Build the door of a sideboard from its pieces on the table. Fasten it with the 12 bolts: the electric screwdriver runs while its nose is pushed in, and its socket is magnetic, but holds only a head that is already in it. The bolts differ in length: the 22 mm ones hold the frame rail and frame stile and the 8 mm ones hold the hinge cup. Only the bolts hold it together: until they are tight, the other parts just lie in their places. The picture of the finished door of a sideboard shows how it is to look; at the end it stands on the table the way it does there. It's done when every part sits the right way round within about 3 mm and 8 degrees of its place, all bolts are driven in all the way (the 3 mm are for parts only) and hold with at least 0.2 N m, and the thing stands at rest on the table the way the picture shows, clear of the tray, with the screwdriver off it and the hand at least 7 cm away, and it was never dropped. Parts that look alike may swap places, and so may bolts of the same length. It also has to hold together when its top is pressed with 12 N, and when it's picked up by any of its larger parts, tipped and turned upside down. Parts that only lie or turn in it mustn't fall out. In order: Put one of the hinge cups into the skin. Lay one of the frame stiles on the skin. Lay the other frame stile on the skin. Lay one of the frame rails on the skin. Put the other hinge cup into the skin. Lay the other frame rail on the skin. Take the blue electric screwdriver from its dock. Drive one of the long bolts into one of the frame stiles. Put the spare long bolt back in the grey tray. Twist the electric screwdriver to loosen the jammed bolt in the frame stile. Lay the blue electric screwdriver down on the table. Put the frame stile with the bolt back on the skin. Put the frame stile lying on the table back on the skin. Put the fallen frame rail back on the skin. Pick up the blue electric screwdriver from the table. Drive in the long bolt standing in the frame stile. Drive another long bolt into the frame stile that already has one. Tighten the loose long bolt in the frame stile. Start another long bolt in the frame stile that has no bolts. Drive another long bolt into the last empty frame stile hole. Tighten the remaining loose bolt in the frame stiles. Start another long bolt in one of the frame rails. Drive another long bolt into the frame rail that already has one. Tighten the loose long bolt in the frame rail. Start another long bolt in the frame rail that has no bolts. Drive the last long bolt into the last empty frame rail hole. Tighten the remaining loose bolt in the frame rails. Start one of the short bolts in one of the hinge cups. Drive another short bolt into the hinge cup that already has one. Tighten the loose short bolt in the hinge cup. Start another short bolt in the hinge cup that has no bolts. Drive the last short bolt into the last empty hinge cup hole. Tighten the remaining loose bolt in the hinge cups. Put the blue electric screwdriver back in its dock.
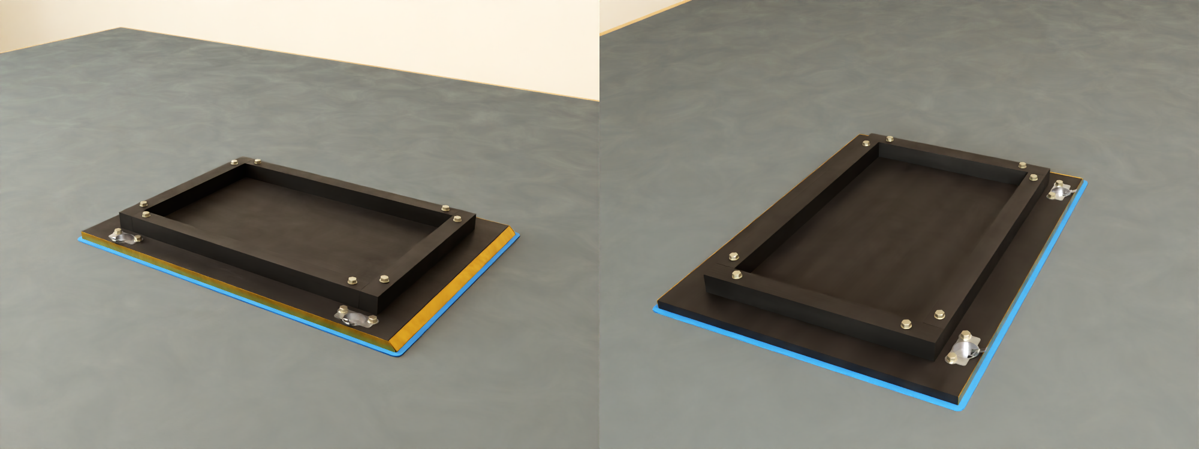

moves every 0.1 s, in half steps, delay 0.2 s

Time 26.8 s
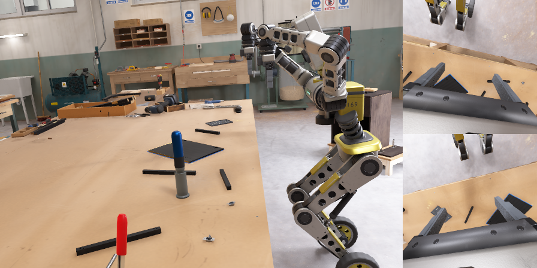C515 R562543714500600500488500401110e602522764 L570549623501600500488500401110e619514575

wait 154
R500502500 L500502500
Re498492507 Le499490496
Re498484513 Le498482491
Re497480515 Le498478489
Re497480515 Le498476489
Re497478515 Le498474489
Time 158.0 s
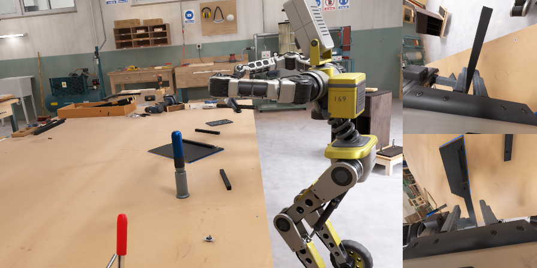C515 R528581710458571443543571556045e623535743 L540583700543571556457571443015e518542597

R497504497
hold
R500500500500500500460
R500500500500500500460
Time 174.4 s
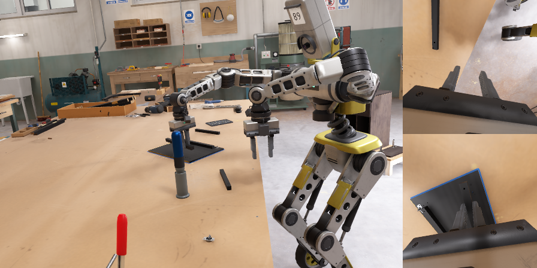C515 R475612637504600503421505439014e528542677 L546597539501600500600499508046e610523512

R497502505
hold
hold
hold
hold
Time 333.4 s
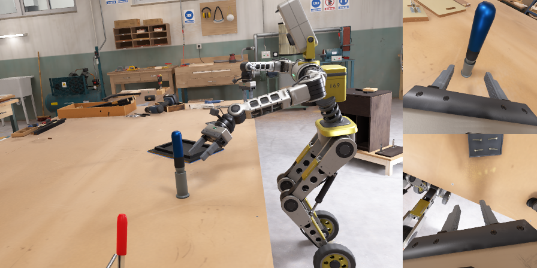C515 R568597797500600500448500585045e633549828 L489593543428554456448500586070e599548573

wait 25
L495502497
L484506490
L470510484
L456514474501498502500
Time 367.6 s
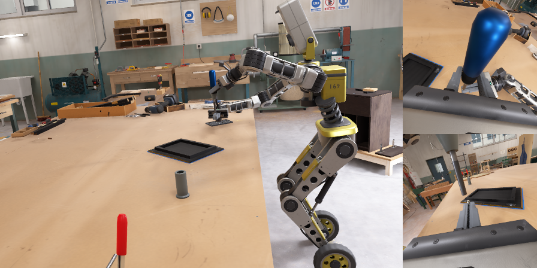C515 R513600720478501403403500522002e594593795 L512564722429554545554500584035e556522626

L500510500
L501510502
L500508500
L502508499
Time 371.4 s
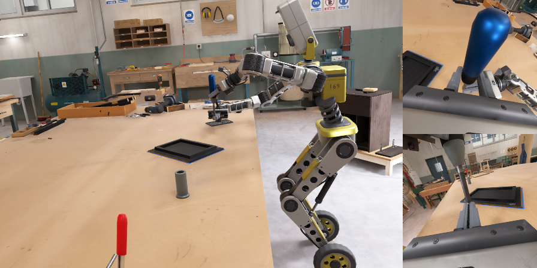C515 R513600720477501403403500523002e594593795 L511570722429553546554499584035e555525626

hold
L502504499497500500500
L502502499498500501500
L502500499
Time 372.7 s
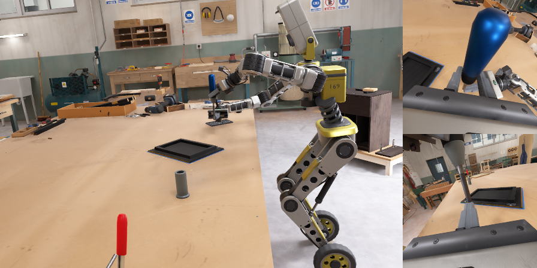C515 R513600720478500403403501522000e594593795 L511570721428553545554501584035e555525626

hold
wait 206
R501500502
R504500507500500500514
R506500516
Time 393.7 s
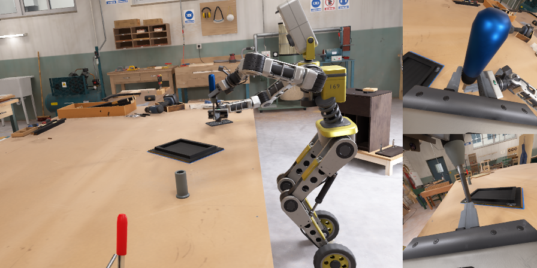C515 R513600720478500403403501522000e594593795 L511570721428553545554501584035e555525626

R506498522
R505498527
R507500526 L502498499
R504500520
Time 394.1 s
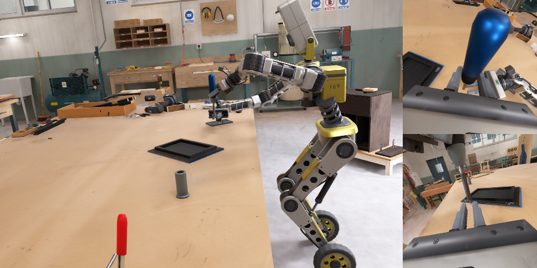C515 R513600723478500403403501522014e595593796 L511570721429553545554501584035e555525626

R502500511
hold
R501500502
hold
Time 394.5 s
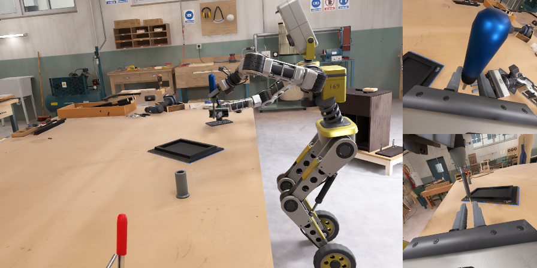C515 R514600727478500403403501522014e596592798 L511570721428553545554501584035e555525626

hold
hold
hold
hold
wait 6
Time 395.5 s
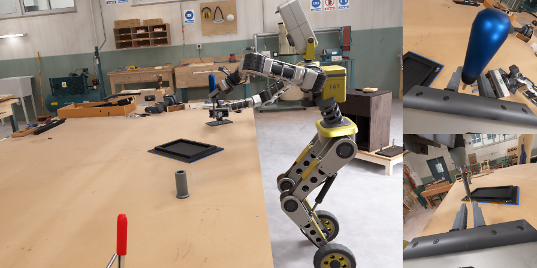C515 R514600727478500403403501522014e596592798 L511570721428553545554501584035e555525626

hold
hold
hold
hold
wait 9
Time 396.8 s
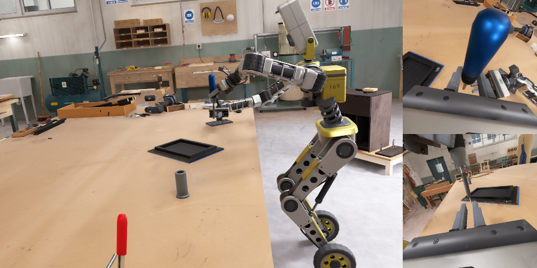C515 R514600727478500403403501522014e596592798 L511570721428553545554501584035e555525626

hold
hold
hold
hold
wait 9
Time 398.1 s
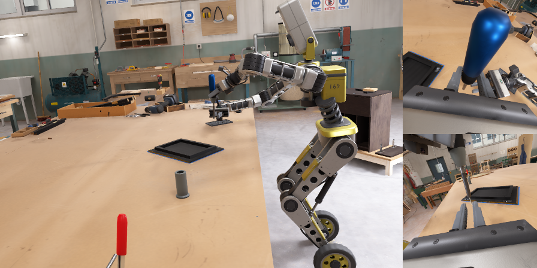C515 R514600727478500403403501522014e596592798 L511570721428553545554501584035e555525626

hold
hold
hold
hold
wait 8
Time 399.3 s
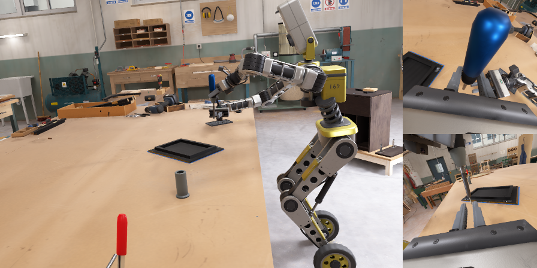C515 R514600727478500403403501522014e596592798 L511570721428553545554501584035e555525626

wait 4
R500500500500500500503
R499502511507500502500 L500496500
R497504524518500503497 L500494500
R495510549535498507500 L498490494
R492518570552496508500 L494488484
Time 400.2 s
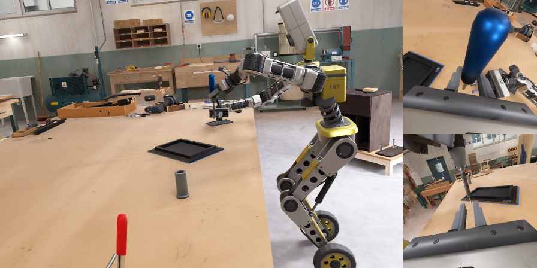C515 R514600727478501403403501522017e596592799 L511570721428553545554501584035e555525626

R489522589564492510500 L485492465
R489522597572488509500 L477498443501498502500
R490522604573486508500 L470504423500496500500e522508436
R491520609575484507503 L465508411500496500500
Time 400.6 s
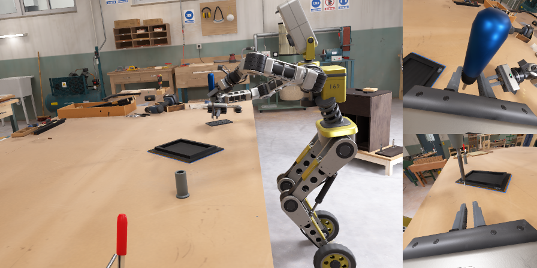C515 R513604742480534408402487517014e595581806 L509568718428553545554501584035e556525622

R492518613575480504500 L462508404500496500500e534514426
R491514611574476502497 L459510401500496500500
R493514612572474498500 L459506401500496500500e540514433
R495512613573474495497 L460506402500496500500
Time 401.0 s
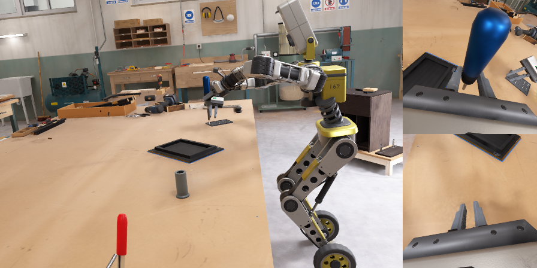C515 R511608765486576437403478495017e590567808 L502570699427553543552501586035e562528608

R496514602566474493500 L462506401501496502500e542514445
R495520586554476493500 L462510401
R497528561537484494500 L463510402500496500500
R499534533523490496500 L463510402500496500500e534510466
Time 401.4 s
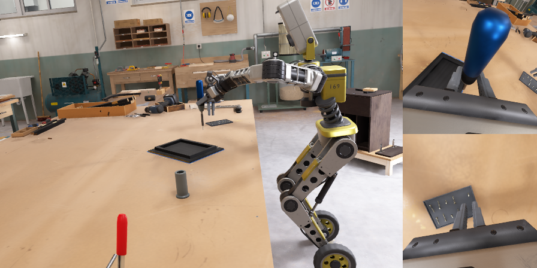C515 R509611788496598480406490468013e583557803 L493572678426553542550501587035e570531594

R501530513511494498500 L462508404500496500500
R500522503 L460504405500496500500
R499514498 L460504405500496500500
L460504405501496502500e517524483
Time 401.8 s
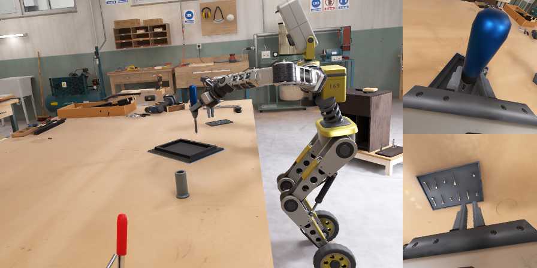C515 R509616797501600500409500459013e581557800 L485574658425553540548500588035e578534587

L463510408
R500498500 L466512415498496501500
L475516437
L483524459
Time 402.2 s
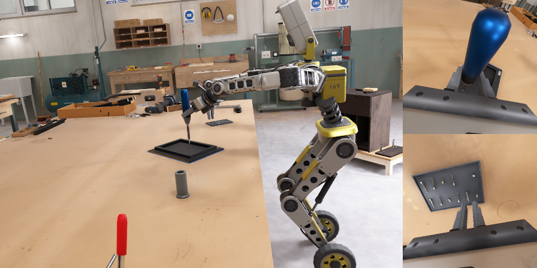C515 R509618797501600500409500459013e580558800 L477577638425553539545499589035e582538583

L491524481
L498516494
L501506502
hold
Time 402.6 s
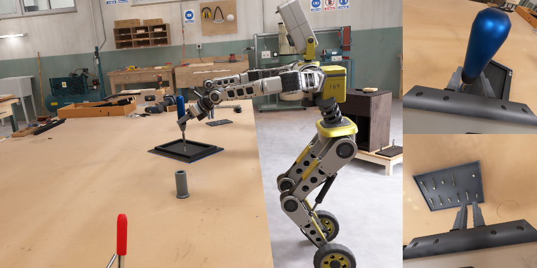C515 R508618797500600500409500459013e580558800 L473581628424553537544500590035e581541582

L501498502
hold
hold
hold
hold
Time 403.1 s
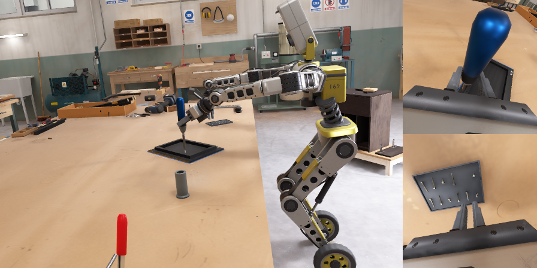C515 R509618797500600500409500459013e580558800 L473582628424553537544500590035e581542582

hold
hold
hold
hold
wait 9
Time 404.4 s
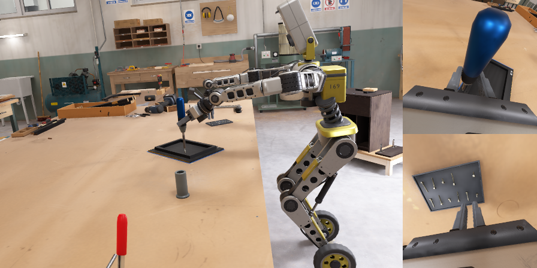C515 R508618797500600500409500459013e580558800 L473582628424553537544500590035e581542582

hold
R502500499
R505506496500504500500 L503500503
R508512493500506500500 L504502507
R508516491500508500500 L506502513
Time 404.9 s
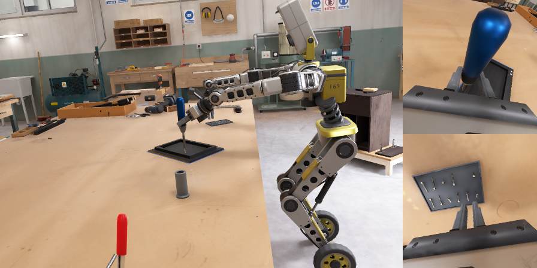C515 R509618797500600500409500459013e580558800 L473582628424553537544500590035e581542582

R508518488500508500500 L507504518
R506518492500506500500 L506506516
R503516497 L505506512
R502512499 L504504505
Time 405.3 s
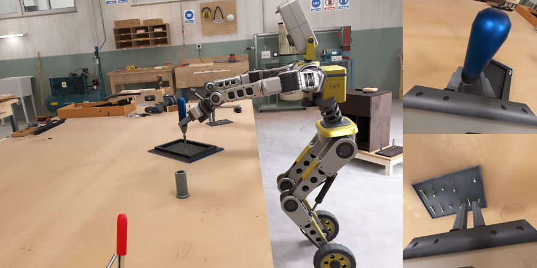C515 R510621795501600500407500464013e582559801 L474583630424553537544500590035e581541583

R500510497 L501504502
R499506498 L502506499
R500504500500500500497 L500506500
L500506500
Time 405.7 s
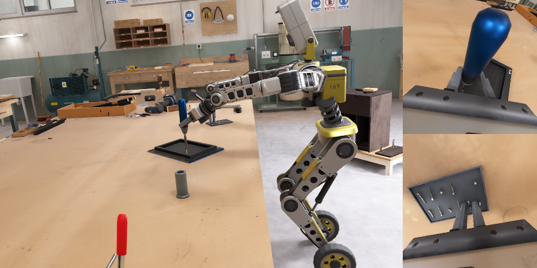C515 R510624795501600500406500465013e582561801 L474585632424553537544500590035e581541583

R500504500500500500497 L500506500
hold
R501504502500500500497 L500500500
hold
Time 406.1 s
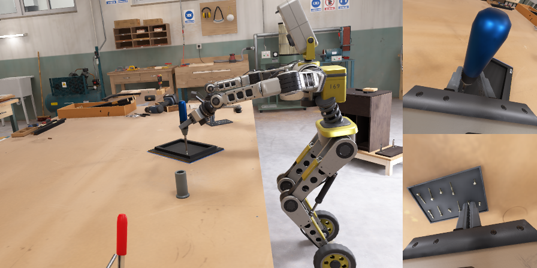C515 R510624794500600500406500465004e582561801 L474587632424553537544500590035e580542583

hold
L500498500
hold
R501504502500500500507
hold
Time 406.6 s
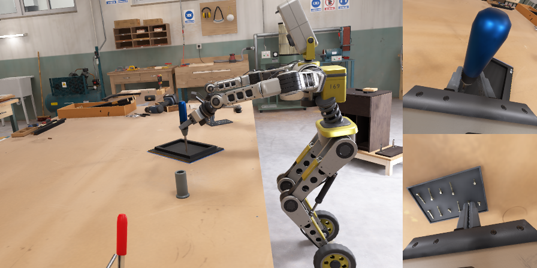C515 R510624794500600500406500465002e582561801 L474587632424553537544500590035e580542583

hold
hold
R501504502500500500507 L500498500501500502500
R501498502
R503488500 L502502499
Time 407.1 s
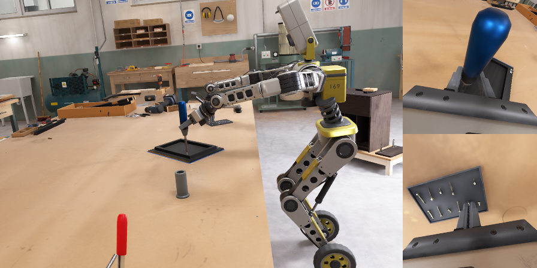C515 R510624794500600500406500465002e582561801 L474587632424553537544500590035e580542583

R502470499500502500500 L502506499
R500452494497502500500 L502508499
R500448479489504502500 L500508500
R503456458477508504500 L500506500
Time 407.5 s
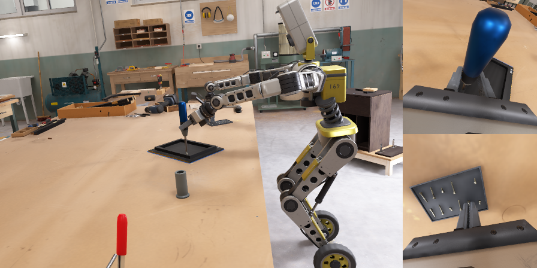C515 R510621794500600500406500465002e582560802 L474588632424553538544500590035e581542583

R504466431461514507500 L500502500
R504476407447520506500 L500502500
R502484392439522506500
R501486388433522505500
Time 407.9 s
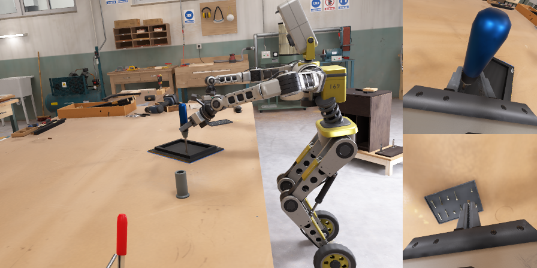C515 R511612786496599484404492472002e584558804 L474589632424553538544500590035e580543583

R501486388432520504500e525542513
R501484388432520501500 L500504500e497494503
R502482390431518499500
R502480392429516498500 L498506501
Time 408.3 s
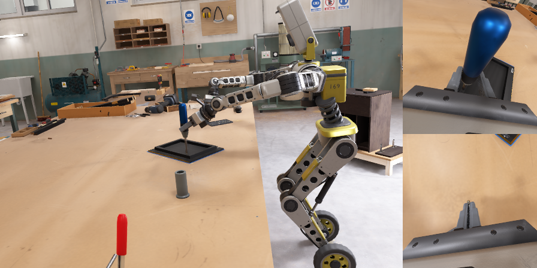C515 R511609762488581443402481494002e589565807 L474589632424553538544500590035e580543583

R502480395429512495500 L497510500
R502480395430510492500 L497510500
R503482402435508493500 L499510498499500498500
R503484412442506494500 L498512501
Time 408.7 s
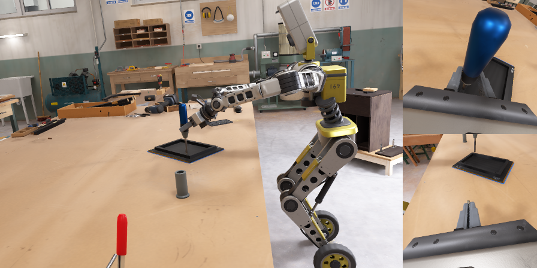C515 R512604739481544412402485514002e593578805 L474590632424553538544500590035e580542583

R503488436456504495500
R501494462472502495500 L500512500
R500496482486500499500
hold
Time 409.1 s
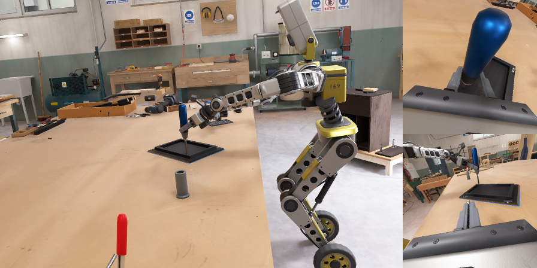C515 R513601721478506403403498522002e594592796 L474591632424553537544500590035e580542584

R499500498500500500500 L497510500
hold
hold
hold
